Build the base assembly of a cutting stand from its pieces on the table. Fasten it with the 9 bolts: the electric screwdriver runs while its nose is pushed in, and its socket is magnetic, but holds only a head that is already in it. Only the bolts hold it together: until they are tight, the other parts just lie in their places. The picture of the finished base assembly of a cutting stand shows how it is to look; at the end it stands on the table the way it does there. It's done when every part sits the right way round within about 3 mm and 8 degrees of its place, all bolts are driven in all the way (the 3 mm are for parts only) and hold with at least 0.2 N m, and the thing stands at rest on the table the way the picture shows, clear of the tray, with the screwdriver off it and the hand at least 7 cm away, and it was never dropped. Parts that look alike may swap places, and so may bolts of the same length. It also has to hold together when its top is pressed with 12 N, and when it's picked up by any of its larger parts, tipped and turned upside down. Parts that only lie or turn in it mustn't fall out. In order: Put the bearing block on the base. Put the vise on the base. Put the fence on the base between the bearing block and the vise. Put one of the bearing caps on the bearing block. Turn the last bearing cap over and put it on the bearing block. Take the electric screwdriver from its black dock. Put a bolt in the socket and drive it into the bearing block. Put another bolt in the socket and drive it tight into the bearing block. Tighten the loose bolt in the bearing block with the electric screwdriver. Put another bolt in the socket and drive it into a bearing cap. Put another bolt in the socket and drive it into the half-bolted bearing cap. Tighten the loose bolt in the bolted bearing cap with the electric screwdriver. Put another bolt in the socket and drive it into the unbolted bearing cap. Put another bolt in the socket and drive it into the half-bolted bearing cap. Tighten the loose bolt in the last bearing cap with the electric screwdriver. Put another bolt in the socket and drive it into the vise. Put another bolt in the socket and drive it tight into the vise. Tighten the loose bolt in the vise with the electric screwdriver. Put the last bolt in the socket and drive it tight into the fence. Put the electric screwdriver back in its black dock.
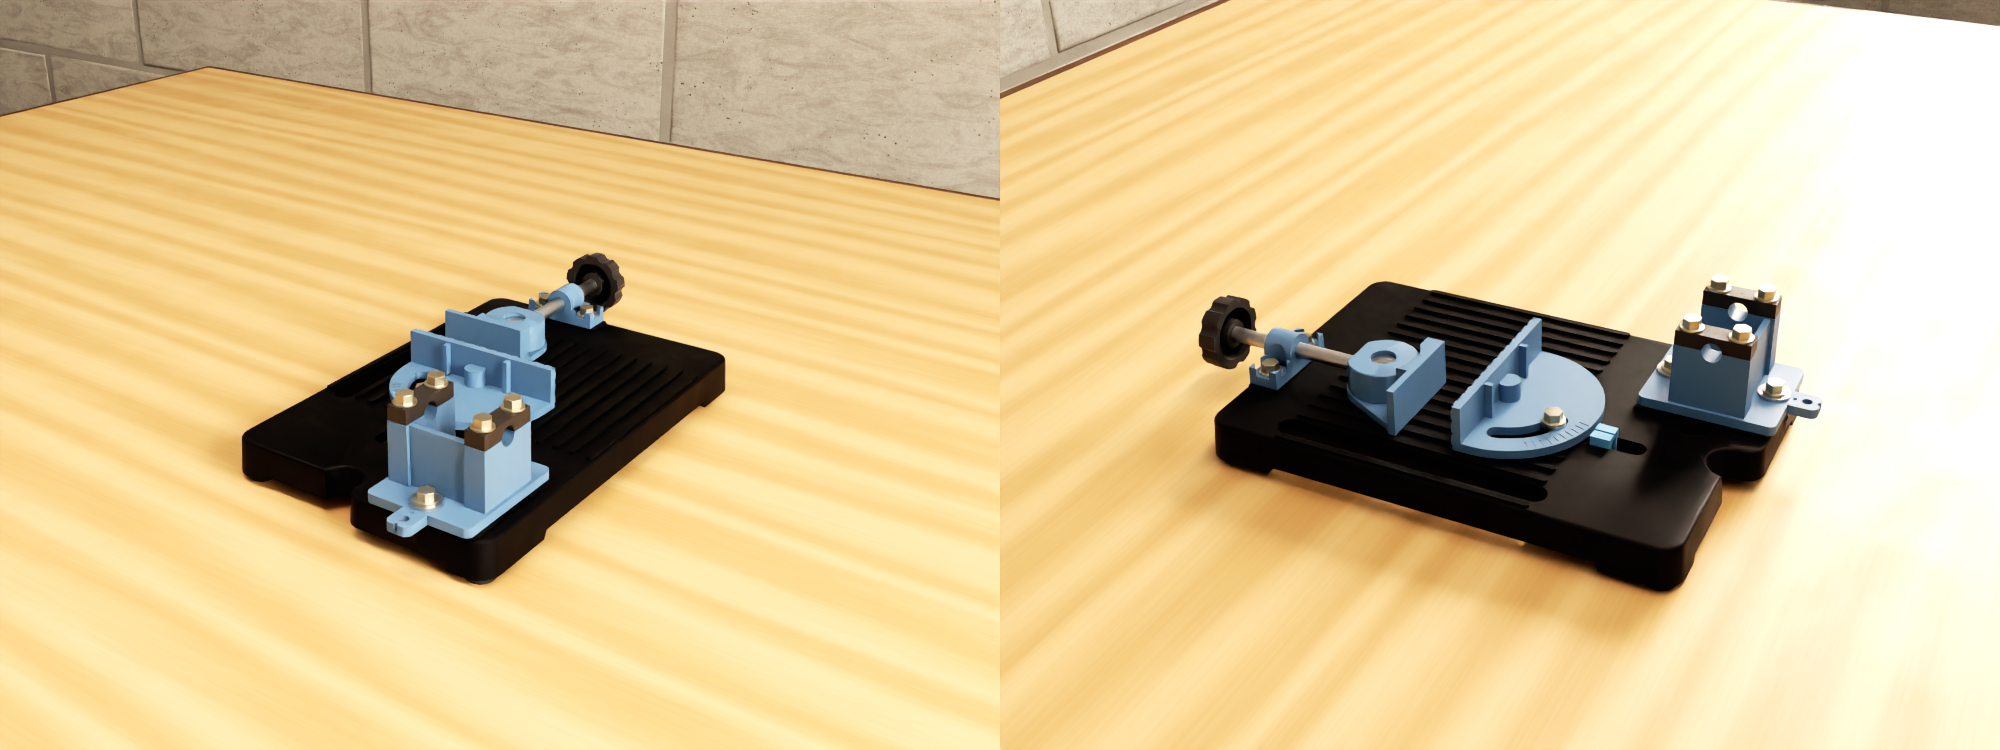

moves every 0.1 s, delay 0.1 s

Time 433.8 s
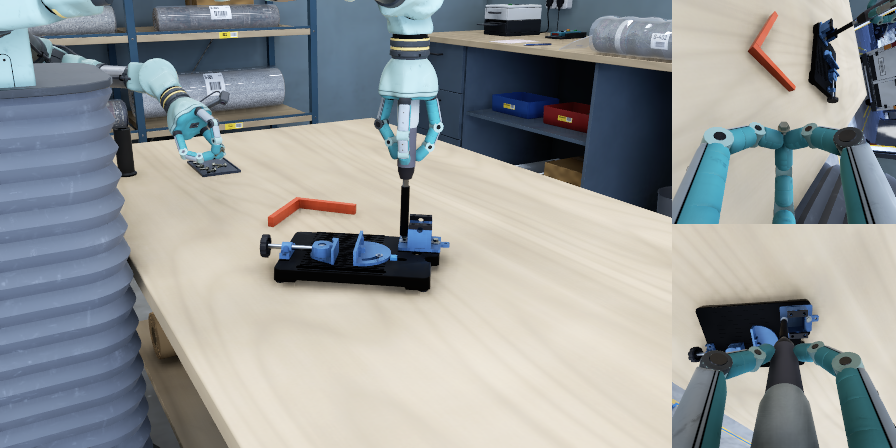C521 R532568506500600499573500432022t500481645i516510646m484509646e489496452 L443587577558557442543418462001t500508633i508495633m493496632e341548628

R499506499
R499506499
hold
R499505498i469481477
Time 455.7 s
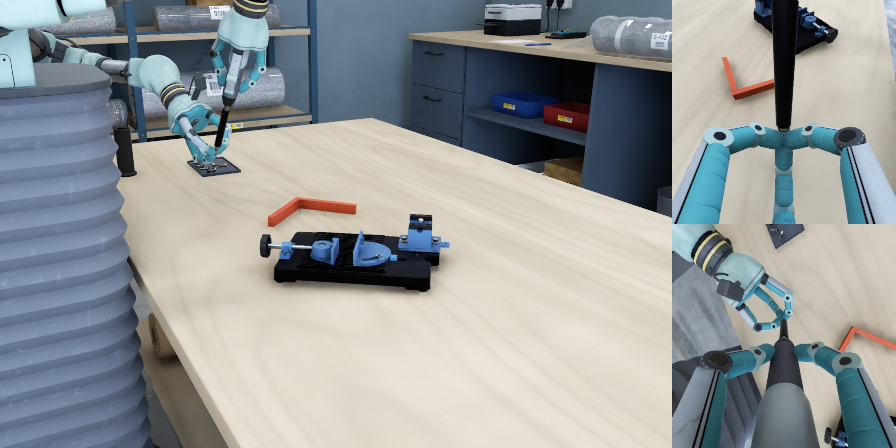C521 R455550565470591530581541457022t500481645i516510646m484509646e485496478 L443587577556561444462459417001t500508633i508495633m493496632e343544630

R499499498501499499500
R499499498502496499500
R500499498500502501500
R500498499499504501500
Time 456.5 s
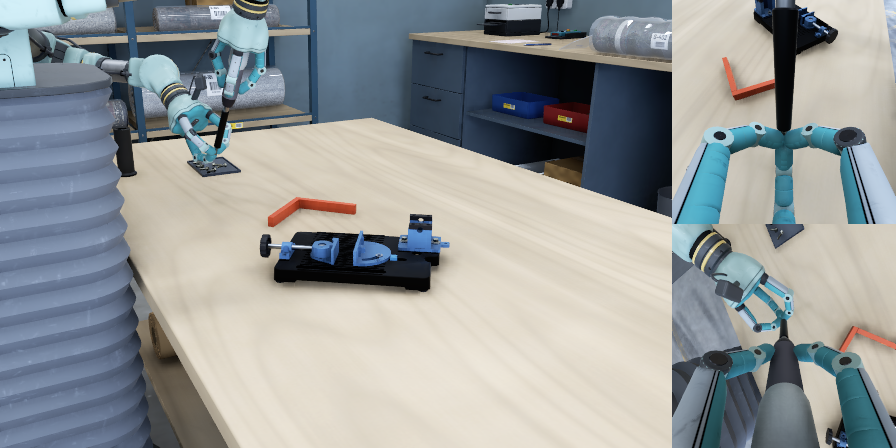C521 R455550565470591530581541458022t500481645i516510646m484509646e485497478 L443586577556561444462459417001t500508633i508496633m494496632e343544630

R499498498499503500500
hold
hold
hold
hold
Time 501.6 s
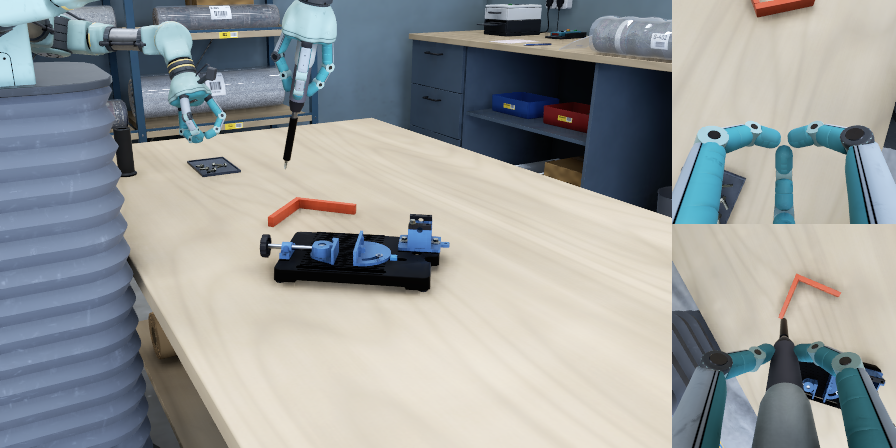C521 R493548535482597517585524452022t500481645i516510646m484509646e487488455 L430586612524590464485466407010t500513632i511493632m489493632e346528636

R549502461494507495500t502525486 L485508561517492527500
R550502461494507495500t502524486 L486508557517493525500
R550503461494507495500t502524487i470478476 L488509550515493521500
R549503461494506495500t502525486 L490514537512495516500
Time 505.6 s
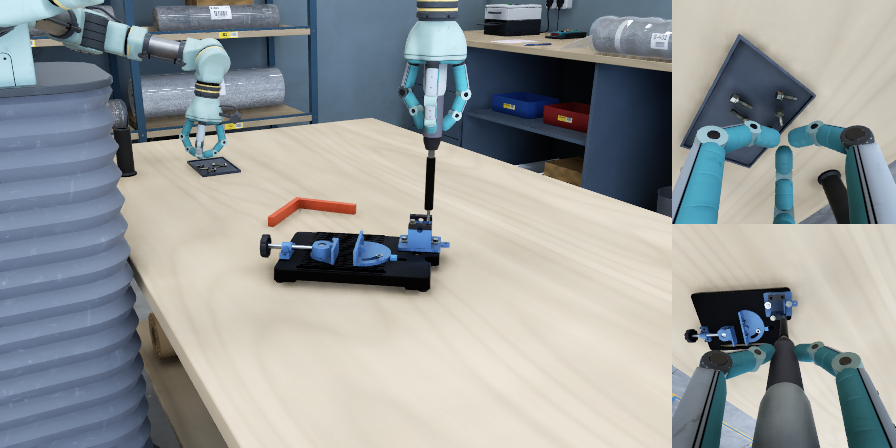C521 R541554499500600498574499432021t500481645i516510646m484509646e488489453 L421605644484598492508493401011t500513632i511493632m488493632e363529635

R498501499t502524486
R498501499t502524486
R498501499t502524486
R498501498t502524486
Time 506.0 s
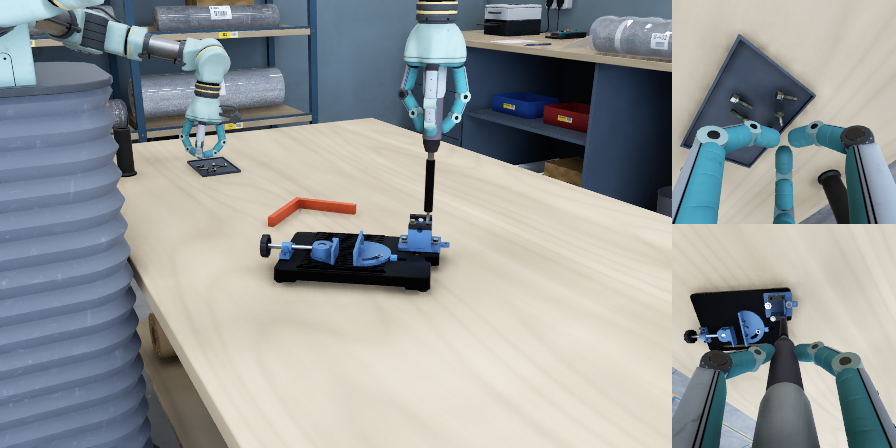C521 R541555499500600498574499432021t500481645i516510646m484508646e488490453 L421605644484598492508493401011t500513632i511493632m488493632e363529635

R499501498t502524486
R499501499t502524486
Rt502524487
Rt502524487i470477475
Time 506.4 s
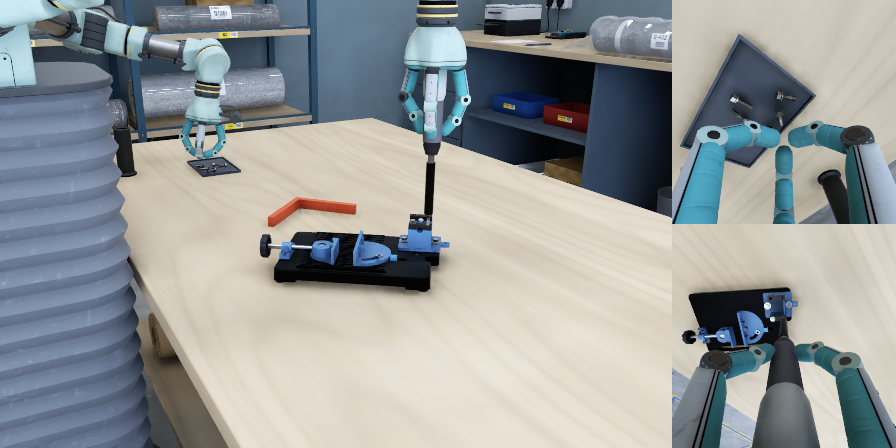C521 R541557499500600498574499432021t500481645i516510646m484508646e488490453 L421605644484598492508493401011t500513632i511493632m488493632e363529635

Rt502524486
Rt502524486
Rt502524486
Rt502524487
Rt502524487
Rt502524487
Rt502524487
Rt502524486
Rt502524486
Rt502524486
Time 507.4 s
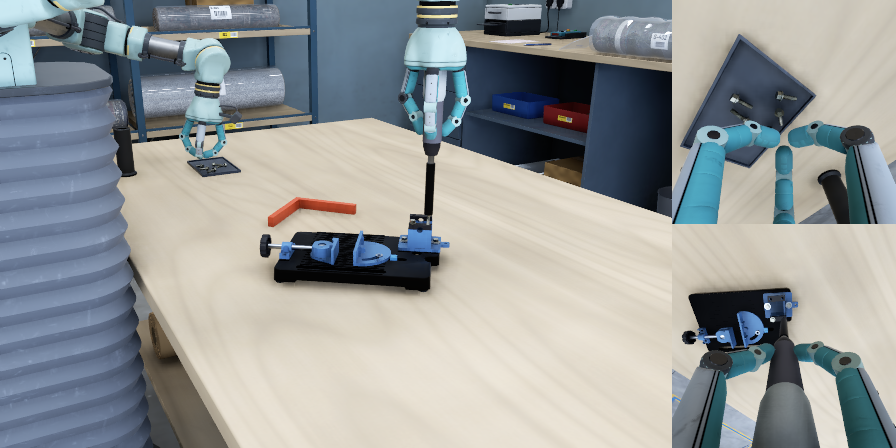C521 R541557499500600498574499432021t500481645i516510646m484508646e488490453 L421605644484598492508493401011t500513632i511493632m488493632e363529635

Rt502524486
Rt502524487
Rt502524487
Rt502524486
Rt502524486i470478475
Rt502524486
Rt502524486
Rt502524486
Rt502524486
Rt502524486
Rt502524486
Rt502524486
Rt502524486
Rt502524486
Rt502524486
Rt502524486
Rt502524486
Rt502524486
Rt502524486
Rt502524486
Rt502524486
Rt502524486
Rt502524486
Rt502524486
Rt502524486
Rt502524486
Rt502524486
R498498498t502524486 L499500499
R498499498t502524486 L499504499500499500500
R499500498t502524486 L499509499
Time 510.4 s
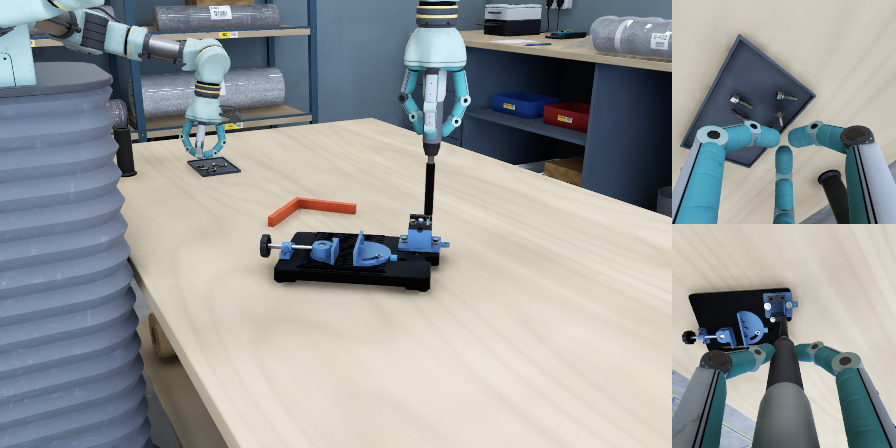C521 R541557499500600498574499432021t500481645i516510646m484508646e488490453 L421605644484598492508493401011t500513632i511493632m488493632e363529635

R499501498t502524486 L499513499500498500500
R499502498t502524486 L499515499
R498501499t502524487 L499514498
R498501499t502524487 L499510498t500495500i496503500m504502500
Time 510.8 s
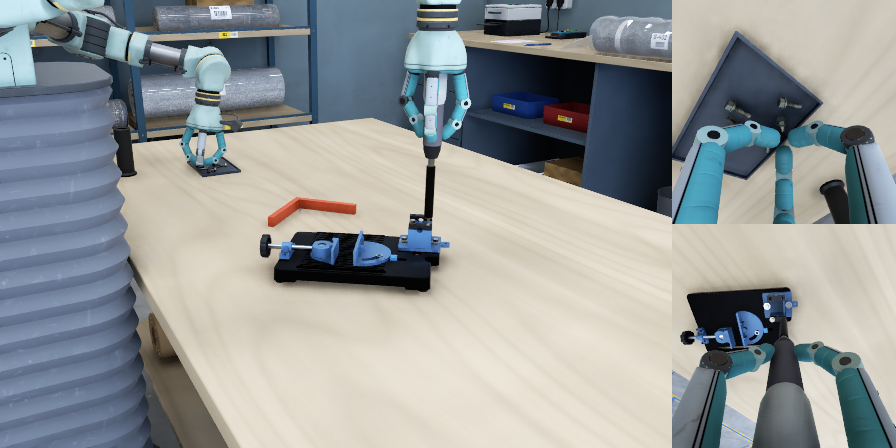C521 R541558499500600498574499432021t500481645i516510646m484508646e488491453 L421610644484598492510493401011t500513632i511493632m488493632e364531634

R498500499t502524487
R498501498t502524486 L499501499t500495500m504502500
Rt502524486 Lt500495500i496502500m504503500
R498500499t502524486 Lt500500499i499500500m500501500
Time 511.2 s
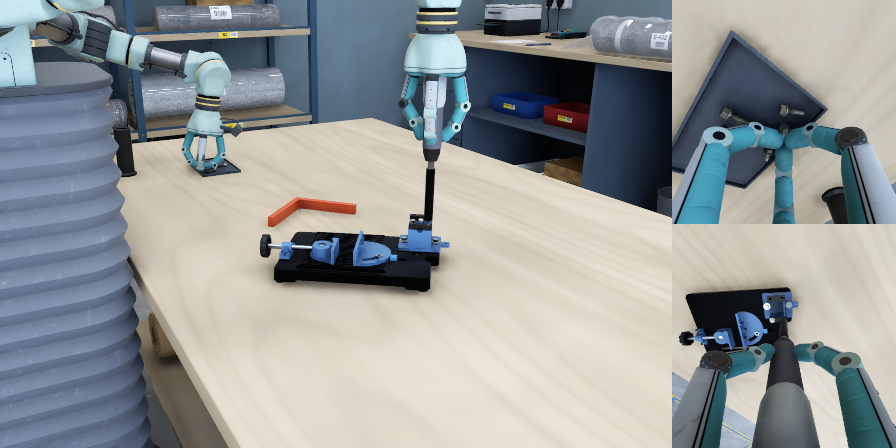C521 R541559499500600498574499432021t500481645i516510646m484508646e488492452 L421613644484598492510493401003t500509633i508495633m492495633e364533633

Rt502524487 Lt500497497i495503496m504503496
Rt502524487 Lt500494495i492506492m508505493
R499500499t502524487 Lt500492494i490507491m510505492
Rt502524487
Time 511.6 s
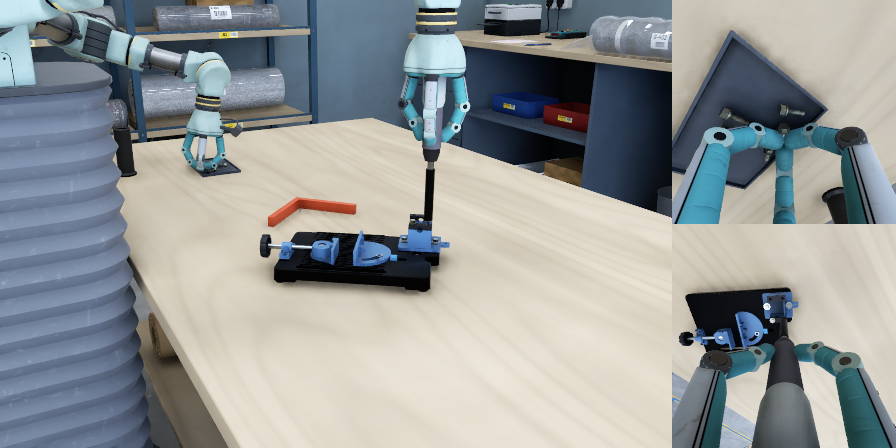C521 R541559499500600498574499432021t500481645i516510646m484508646e488492453 L421613644484598492510493401001t500509632i507495632m493496632e364533633

Rt502524487
Rt502524487 Lm508504494
Rt502524487i470478476
Rt502524487
Rt502524487 Li490508491
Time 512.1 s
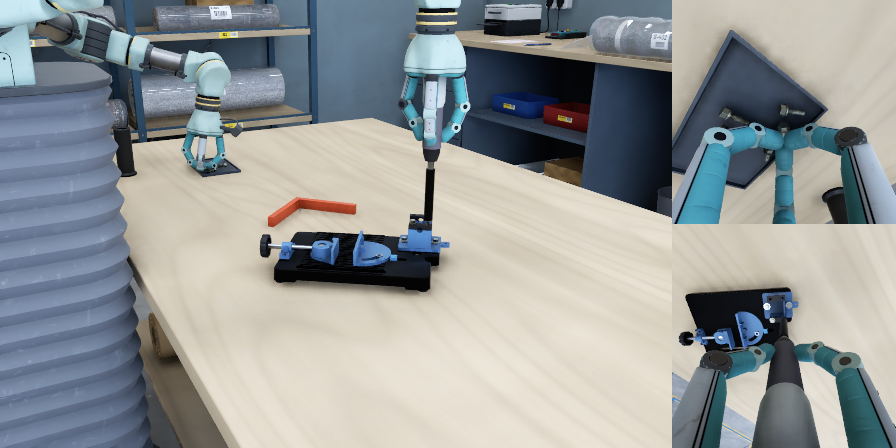C521 R541559499500600498574499432021t500481645i516510646m484508646e488492453 L421613644484598492510493401000t500509632i507495632m494497631e364533633

Rt502524487
Rt502524487
Rt502524487
Rt502524487
Rt502524487 Li491508491
Rt502524487 Lm508503495
Rt502524487 Li491509491
Rt502524487
Rt502524487m525487484 Lm507503495
Rt502524487
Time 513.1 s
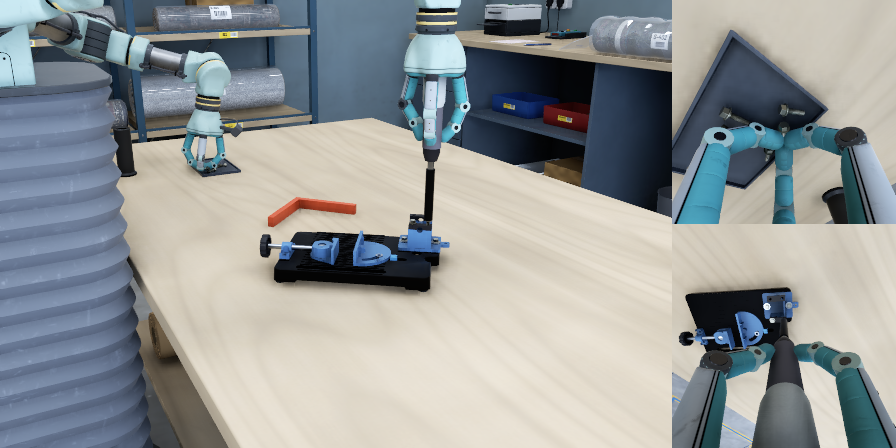C521 R541559499500600498574499432021t500481645i516510646m484509646e488492453 L421613644484598492510493401000t500509632i508495632m494497631e364533633

Rt502524487
Rt502524487i471478476 L499497499
R498499499t502524486 L500494499
R498498500t502524487 L500489499
Rt502525486 L500484499
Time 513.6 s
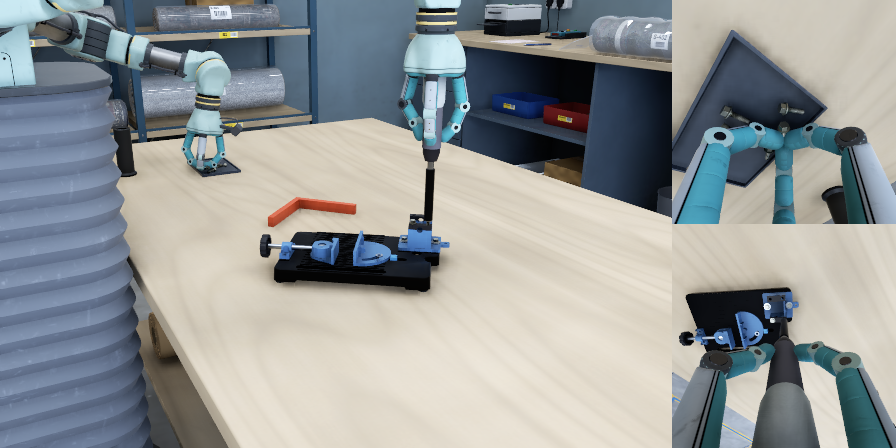C521 R541559499500600498574499432021t500481645i516510646m484509646e488492453 L421612644484598492510493401000t500509632i508495632m494497631e364533633

Rt502525486 L499478499i491509490
Rt502525486 L499467499
Rt502524486 L500458498
R499499499t502524487 L501454494499498499500i491510491m507503496e496483505
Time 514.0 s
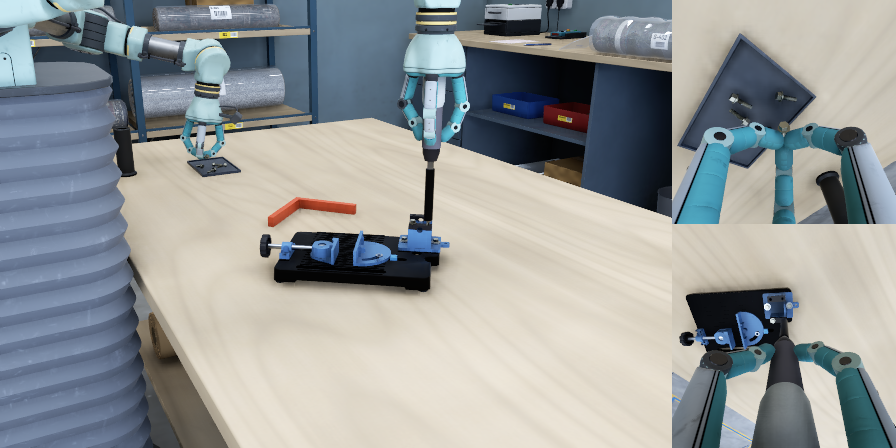C521 R541559499500600498574499432021t500481645i516510646m484509646e488492453 L421603644484598492510493401000t500509632i508495632m494497631e363529635

Rt502525486 L503457487497496497500
R499499499501500500500t502524487 L507469474494491493500i491510490
R498499498t502524487 L512480461491487489500m506502496
Rt502524486 L514490449488483486500
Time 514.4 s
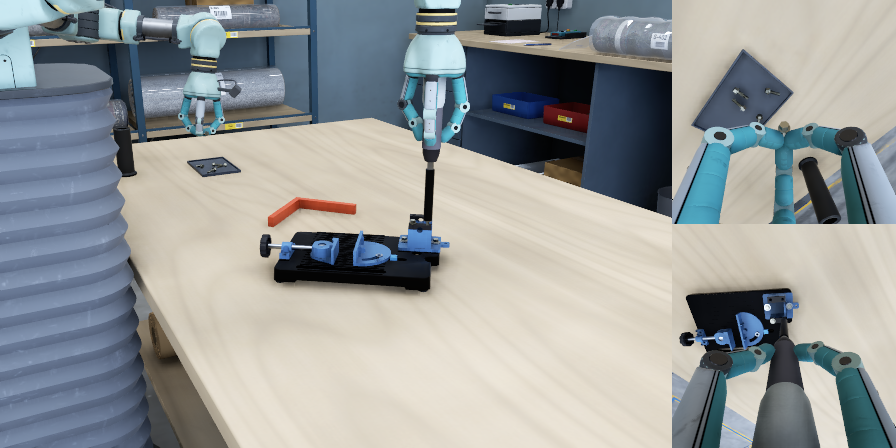C521 R541559499500600499574499432021t500481645i516510646m484509646e488492453 L423590638491599487516488402000t500509632i508496632m495497631e359523637

Rt502525486 L516494441486480485500
Rt502525486i471478477m524486484 L517497438484479485500
Rt502524487 L518498437482479485500
Rt502524487 L519498437480479485500
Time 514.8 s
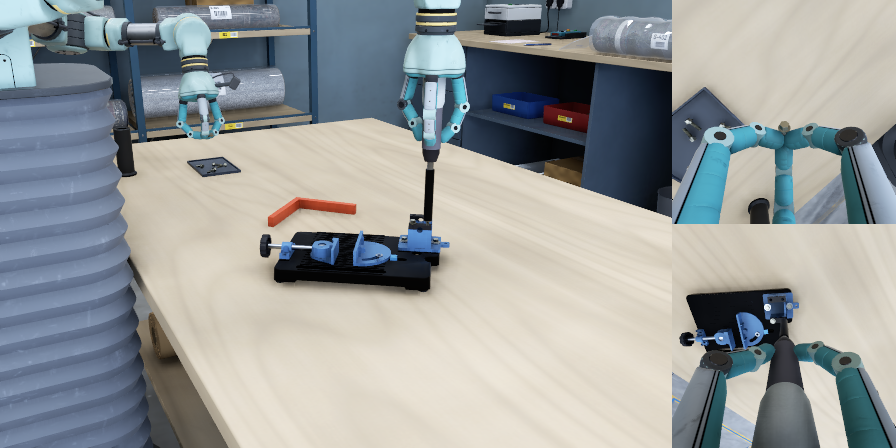C521 R541559499500600499574499432021t500481645i516510646m484509646e488492452 L431588614517594469537465414000t500509632i508496632m495497631e350532635

Rt502524487 L519497436479479486500m508505493
Rt502524486i470478476 L519498436478480487500e488537485
Rt502524486 L518499437478482488500
Rt502524486 L516499443479484489500
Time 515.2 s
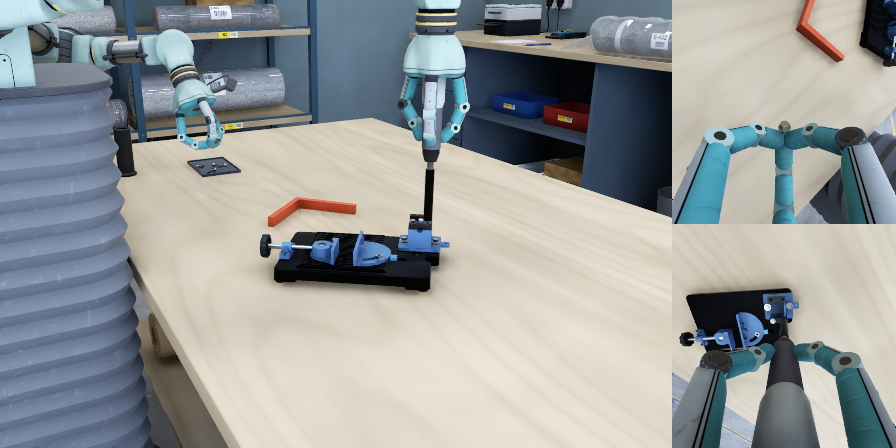C521 R541559499500600499574499432021t500481645i516510646m484509646e488492452 L438587594538581455547441434000t500509632i508496632m495497631e346540632

Rt502524486 L513499452482487491500
Rt502524487 L508499467488491494500
Rt502524487 L504499481493495496500
Rt502524487
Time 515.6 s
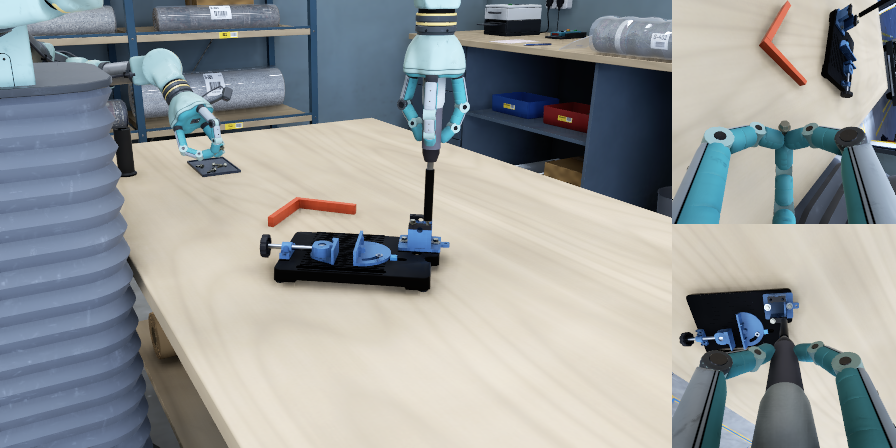C521 R541559499500600499574499432021t500481645i516510646m484509646e488492452 L443587578553567447549426455000t500509632i508496632m495497631e343552626

Rt502524487 L500499497
Rt502524486
Rt502524486
Rt502524486
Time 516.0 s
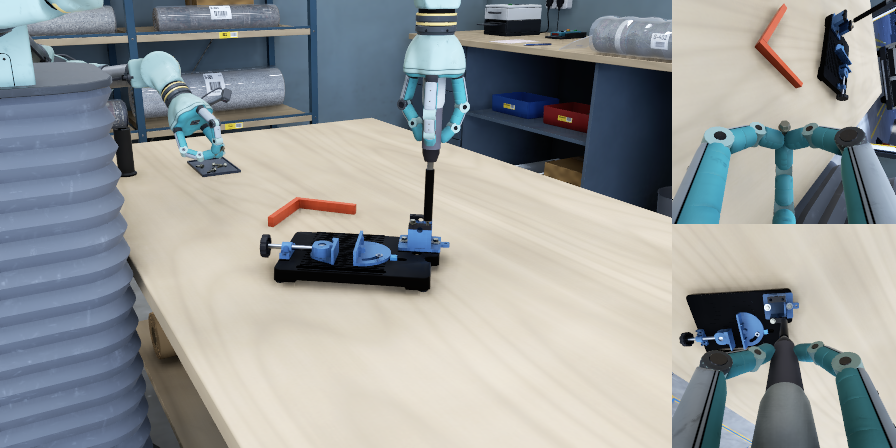C521 R541559499500600499574499432021t500481645i516510646m484509646e488492452 L443587577554565447549424457000t500509632i508496632m495497631e343553625

Rt502524487
Rt502524487 Li490509490
Rt502524487
Rt502524486
Rt502524486
Rt502524486
Rt502524487
Rt502524487
Rt502524487
R499500499t502524486
R498501499t502524486
R498503499t502524487
R498505499t502524487i471479477
R498506499t502524487
Rt502524487
R499504499t502524486
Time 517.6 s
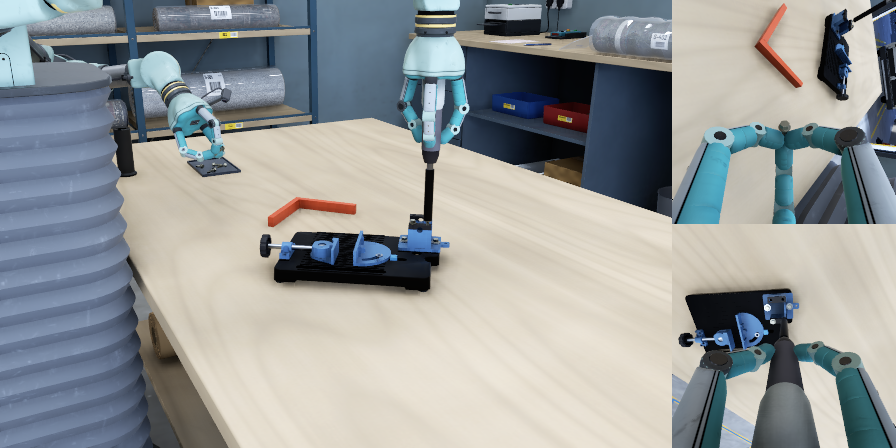C521 R541560499500600499574499432021t500481645i516510646m484509646e488492452 L443587577554565447548424457000t500509632i508496632m495497631e343553625

Rt502524486
Rt502524486i470478476
Rt502524487
Rt502523487
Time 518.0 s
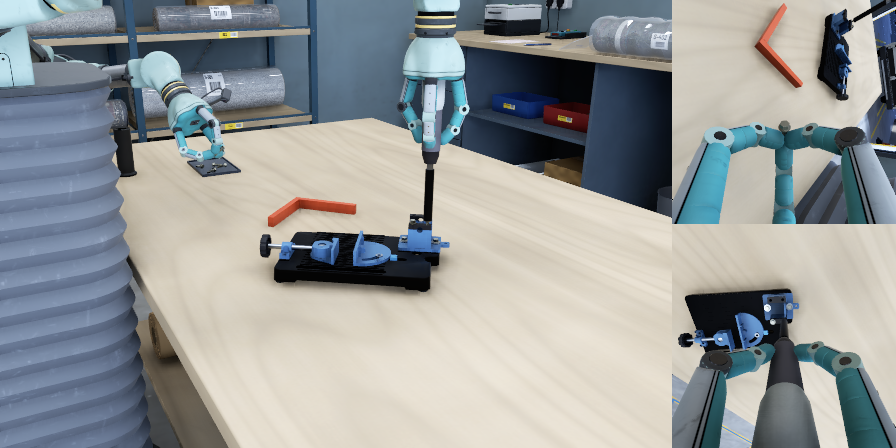C521 R541560499500600499574499432021t500481645i516510646m484509646e488493453 L443587577554565447548424457000t500509632i508496632m495497631e343553625

Rt502523487i471479477
Rt502524487
Rt502524487
Rt502524487i470478476
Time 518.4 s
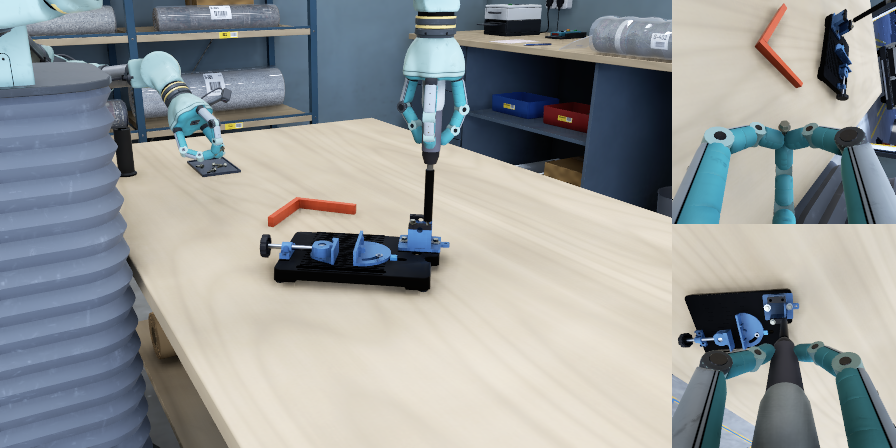C521 R541560499500600499574499432021t500481645i516510646m484509646e488493453 L443587577554565447548424457000t500509632i508496632m495497631e343553625

Rt502524487
Rt502524487 Li490508490
Rt502524487i471479477
Rt502524487
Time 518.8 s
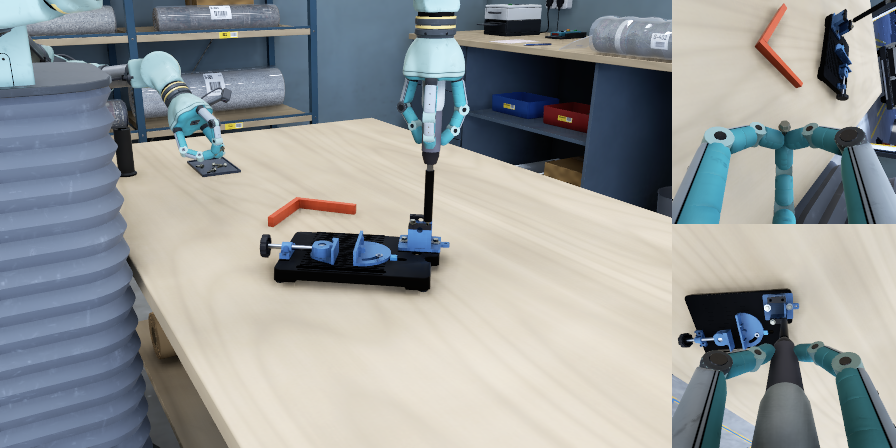C521 R541560499500600499574499432021t500481645i516510646m484509646e488493453 L443587577554565447548424457000t500509632i508496632m495497631e343553625

Rt502524487
Rt502524487i470478476m524485483
Rt502524487
Rt502524487
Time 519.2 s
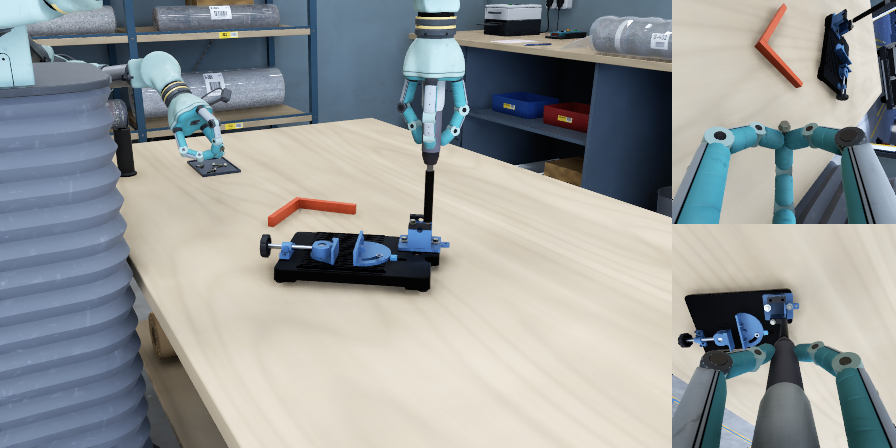C521 R541560499500600499574499432021t500481645i516510646m484509646e488493453 L443587577554565447548424457000t500509632i508496632m495497631e343553625

R498503499t502523487
R498507499t502523487
R498511499t502524487
R498519499t502524487
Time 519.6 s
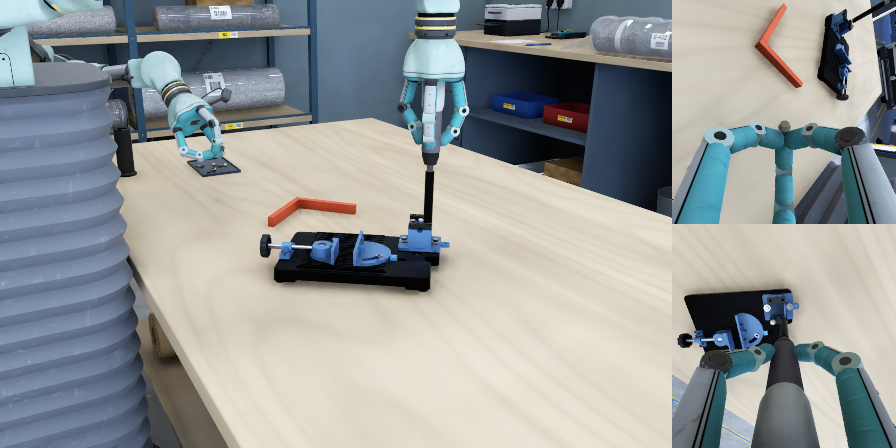C521 R541561499500600499574499432021t500481645i516510646m484508646e488493453 L443587577554565447548424457000t500509632i508496632m495497631e343553625

R498524499t502523487i471479477
R499525499t500524487i470482478m530483478
R500525498
R501525497
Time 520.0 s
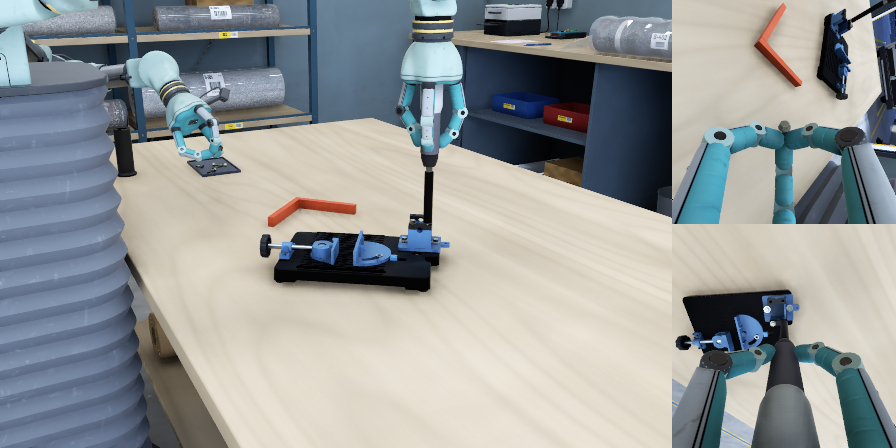C521 R540562500502600499574498432021t500481645i515511645m484509645e488494454 L442587577554565447548424456000t500509632i508496632m495497631e343554625

hold
R500526497
hold
hold
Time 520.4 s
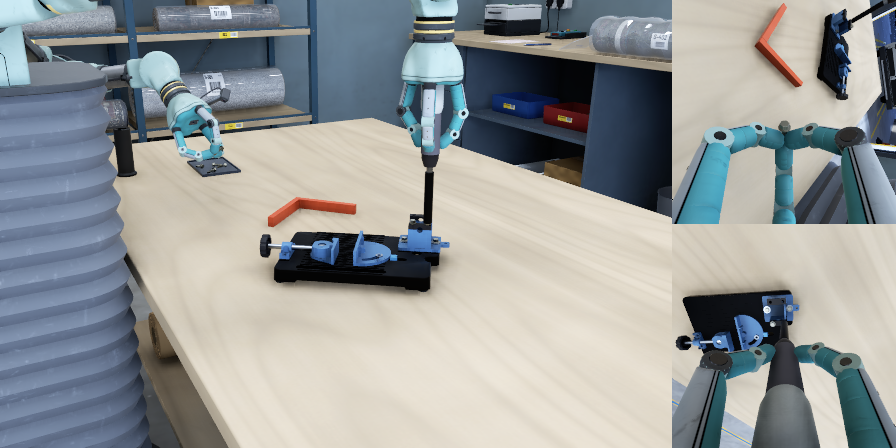C521 R541562500501600499574499432021t500481645i515511645m484509645e488495454 L443587577554565447548424457000t500509632i508496632m495497631e344554625

R500526497
hold
R500526497
hold
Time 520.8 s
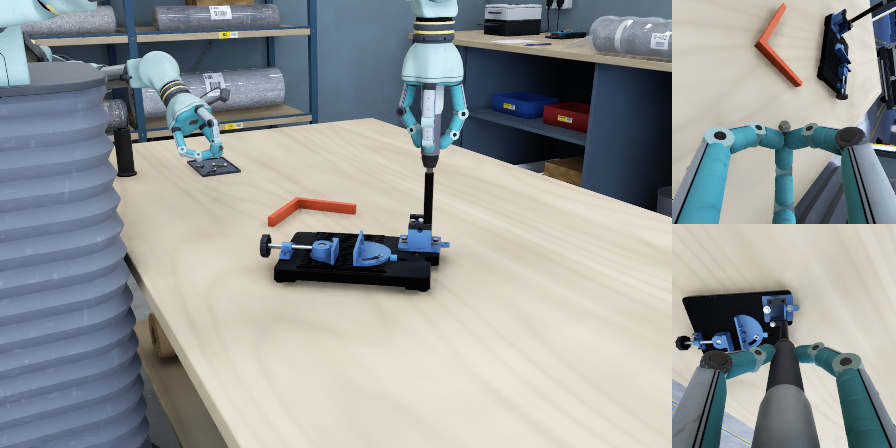C521 R541562500501600499574499432021t500481645i515511645m484509645e489495454 L443587577554565447548424457000t500509632i508496632m495497631e344554625

R500527497
hold
Ri471481479
R500527497
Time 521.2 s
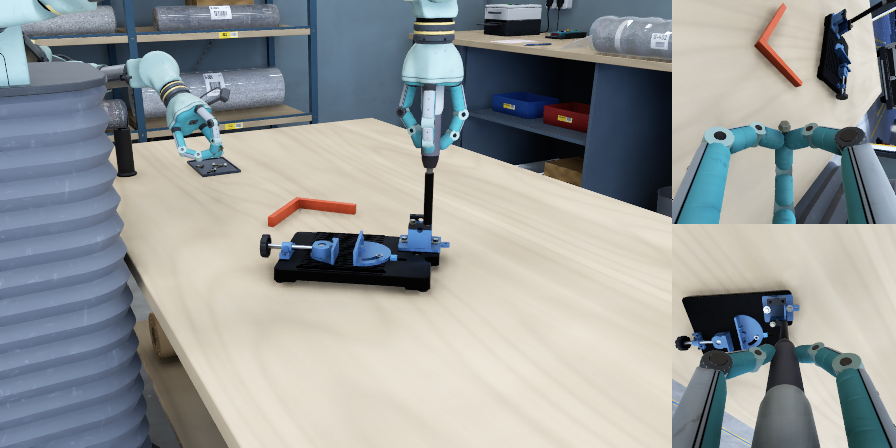C521 R541562500501600499574499432021t500481645i515511645m484509645e489495454 L442587577554565447548424457000t500509632i508496632m495497631e344554625

hold
hold
R500527497
hold
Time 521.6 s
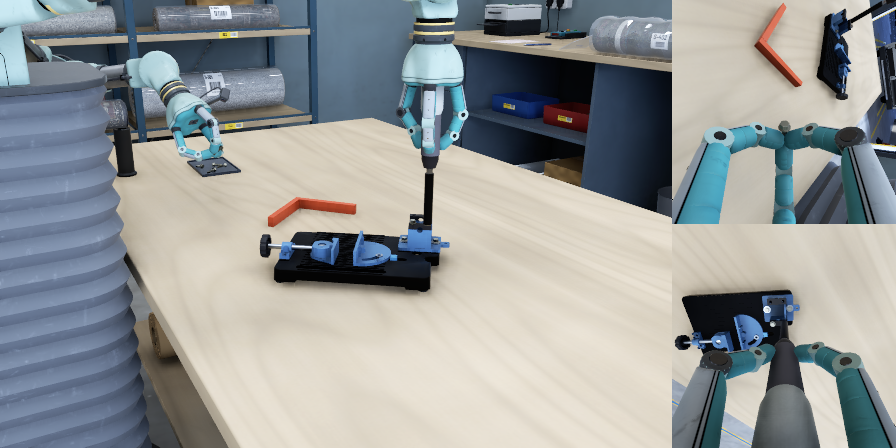C521 R541562500501600499574499433021t500481645i515511645m484509645e489495454 L442587576554565447548424456000t500509632i508496632m495497631e344554625

hold
hold
hold
hold
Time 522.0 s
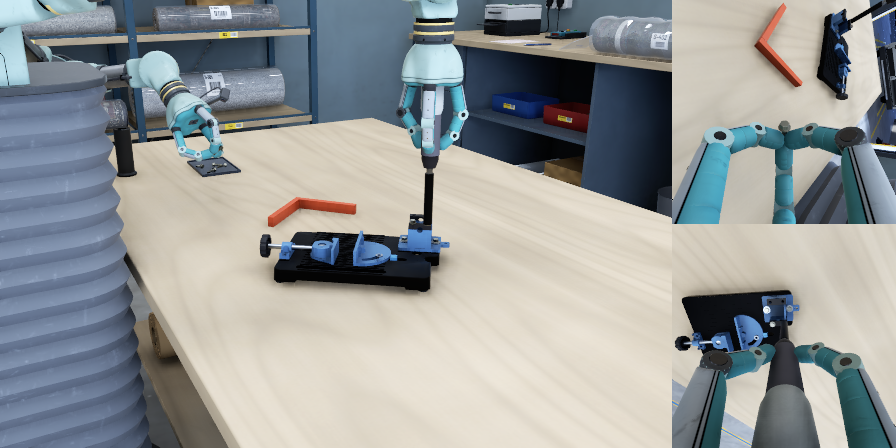C521 R541562500501600499574499432021t500481645i515511645m484509645e489495454 L442587577554565447548424457000t500509632i508496632m495497631e344554625

hold
hold
hold
hold
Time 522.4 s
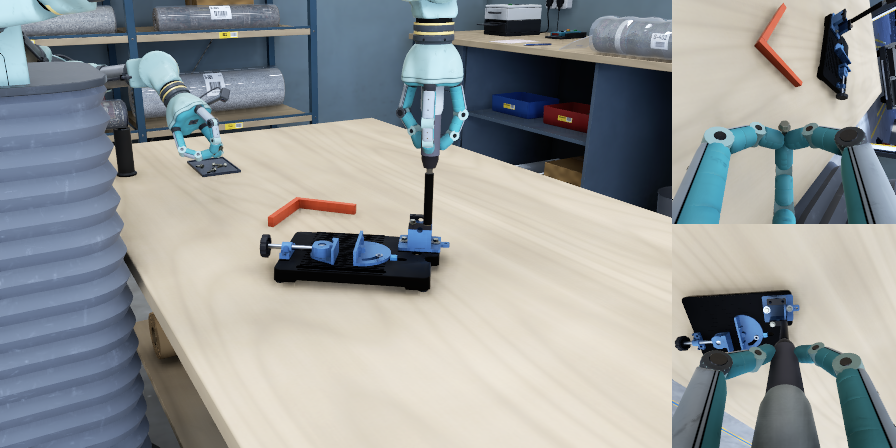C521 R541562500501600499574499432021t500481645i515511645m484509645e489495454 L442587577554565447548424457000t500509632i508496632m495497631e344554625

hold
R500525497
R500522497
R500517497
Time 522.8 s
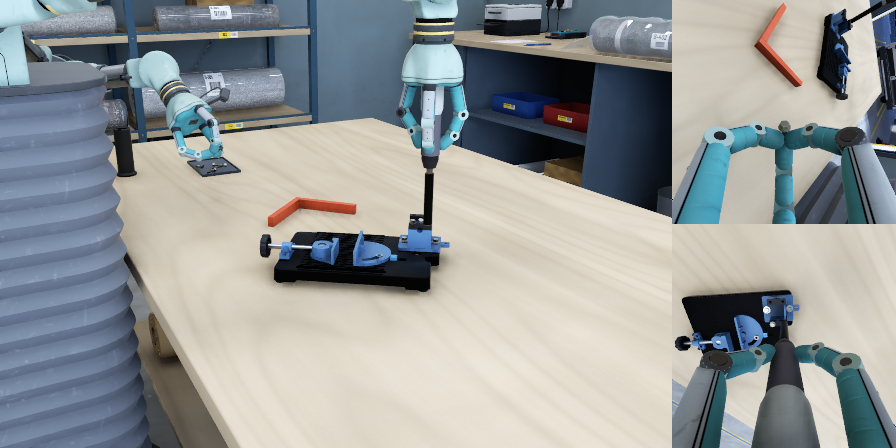C521 R541562500501600499574499432021t500481645i515511645m484509645e489495454 L442587577554565447548424457000t500509632i508496632m495497631e344554625

R500510498
R500504498
R499497499
R498492499
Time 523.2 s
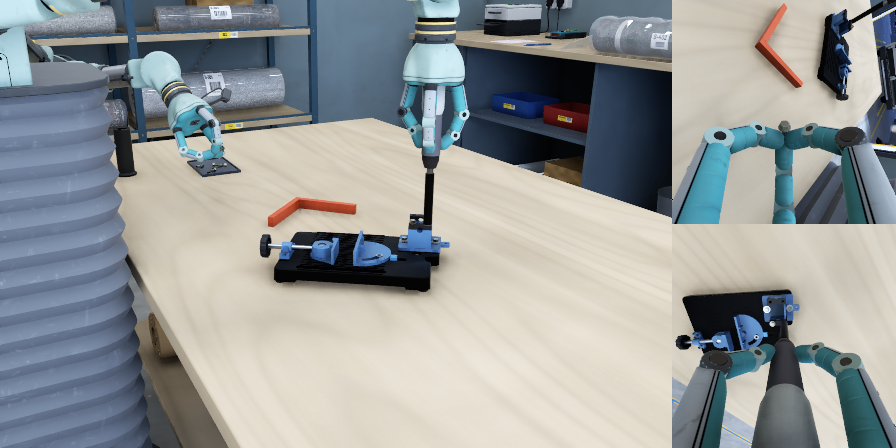C521 R541562500500600499574499432021t500481645i515511645m484509645e488494454 L443587577554565447549424457000t500509632i508496632m495497631e344554625

R498487499
R498484499
R498479499
R496482499i470481478
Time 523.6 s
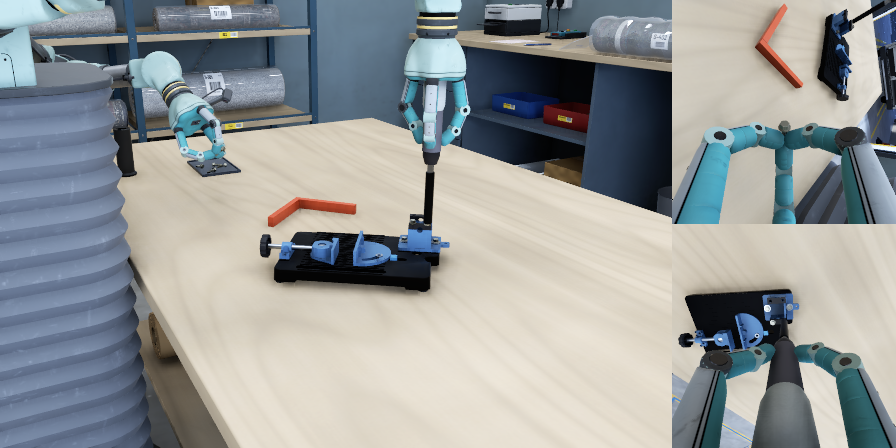C521 R541560500500600499574499433021t500481645i515511646m484508645e488492454 L444587577554565447549424457000t500509632i508496632m495497631e343553625

R495489499
R489495501
R483498502
R483498502
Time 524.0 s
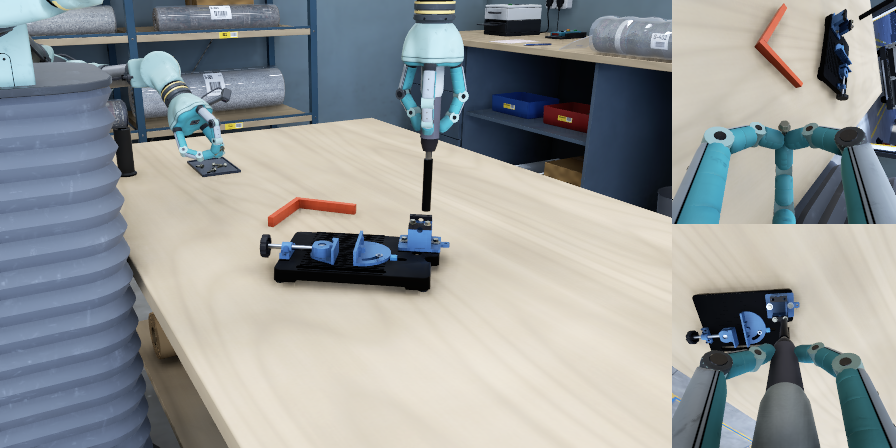C521 R540555500500600499574499432021t500481645i515511646m484508645e488489452 L443587577554565447549424457000t500509632i508496632m495497631e343553625

R487499501
R493500500
R496502499
R498503499i471480478
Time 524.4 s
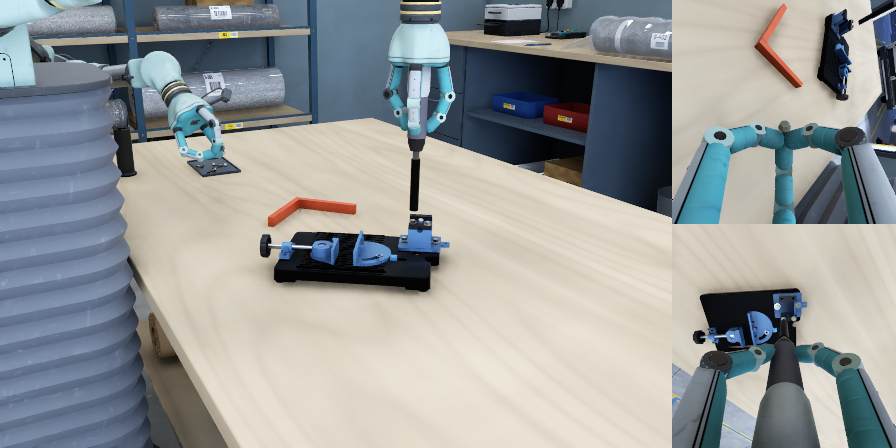C521 R535556501500600499574499432021t500481645i515511646m484508645e488488449 L443587576554565447549424456000t500509632i508496632m495497631e343553625

R499503499
R499502499
R499501499
hold
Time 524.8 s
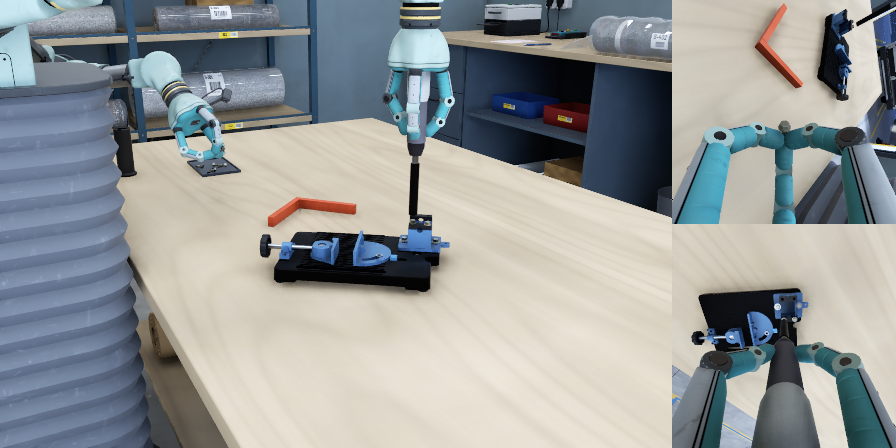C521 R535557500500600499574499432021t500481645i515511646m484508645e488489449 L443587577554565447549424457000t500509632i508496632m495497631e343553625

R498499500 Li489508490
hold
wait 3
Rm531484479
hold
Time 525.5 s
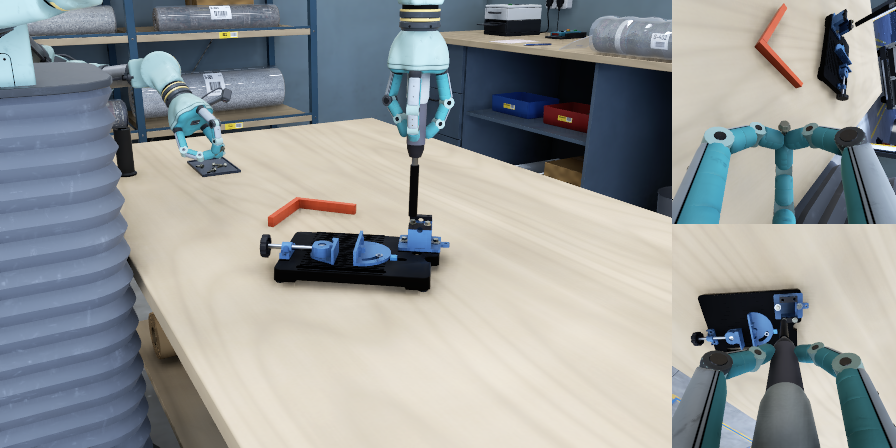C521 R535558501500600499574499432021t500481645i515511646m484508645e488490449 L443587577554565447549424457000t500509632i508496632m495497631e343553625

Rm530484478
Rm530484478
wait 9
R499498498
R499501497
R499503497
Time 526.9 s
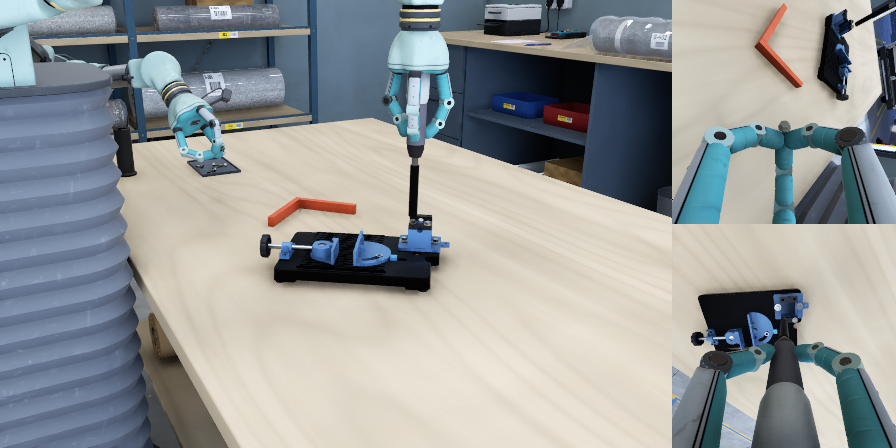C521 R535558501500600499574499432021t500481645i516511646m484508646e488490449 L443587577554565447549424457000t500509632i508496632m495497631e343553625

R498504498
R498503499
R498504499
R499505499
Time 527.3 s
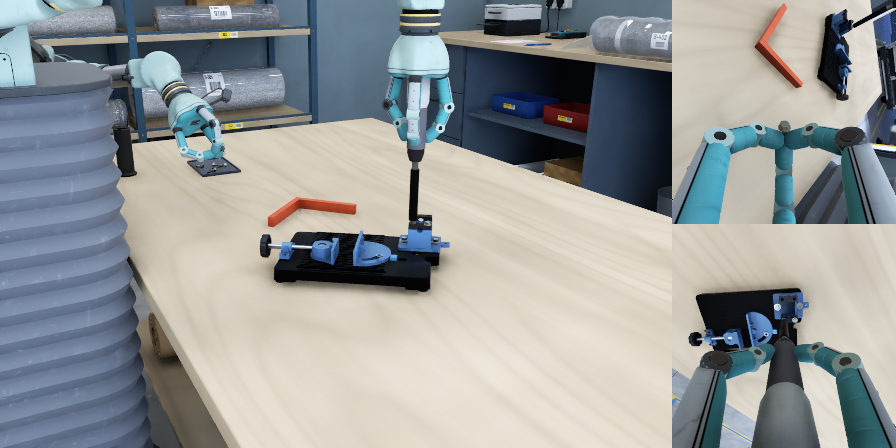C521 R535559500500600499574499432021t500481645i516511646m484508646e488491448 L443587576554565447549424456000t500509632i508496632m495497631e343553625

R499506499
R499506499
hold
R499505498
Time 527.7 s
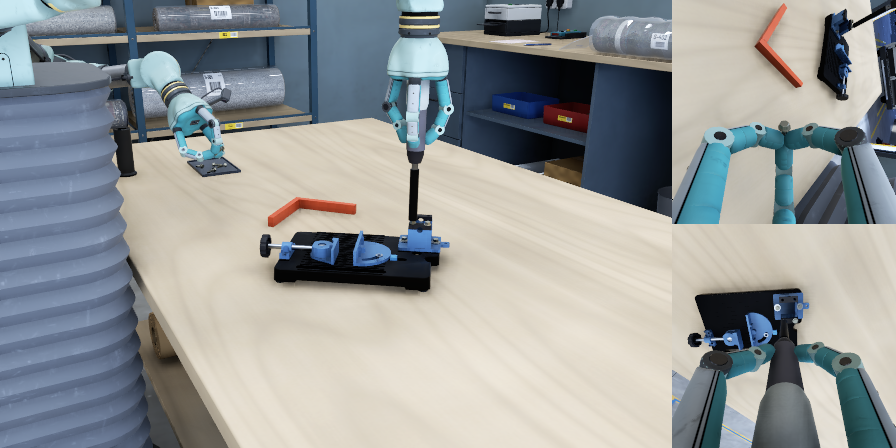C521 R535560500500600499574499432021t500481645i516511646m484508646e488491448 L443587577554565447548424457000t500509632i508496632m495497631e343553625

hold
hold
hold
hold
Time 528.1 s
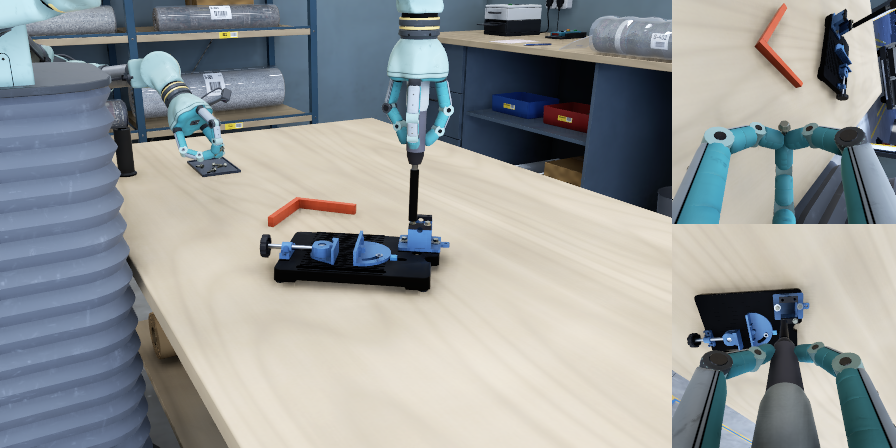C521 R535561500500600499574499432021t500481645i516511646m484508646e488492448 L443587577554565447548424457000t500509632i508496632m495497631e343553625

hold
hold
R499502498
R499498498
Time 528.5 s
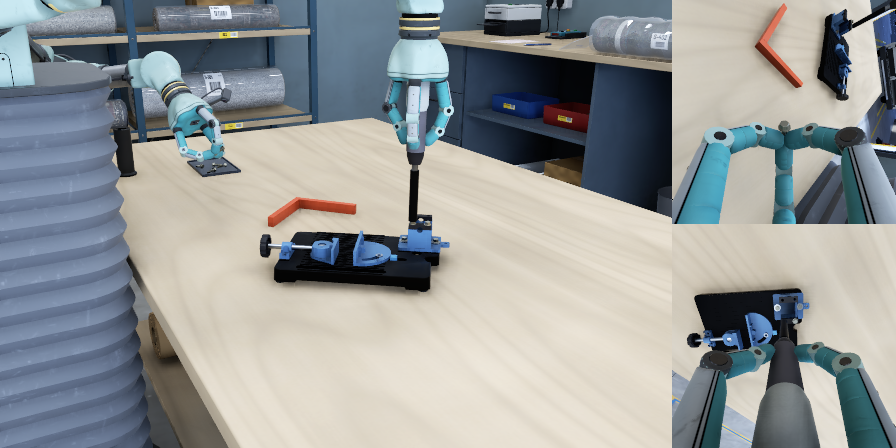C521 R535561500500600499574499432021t500481645i516511646m484508646e488492448 L443587577554565447548424457000t500509632i508496632m495497631e343553625

R499492498
R498485498
R498479499i470481477
R498481500
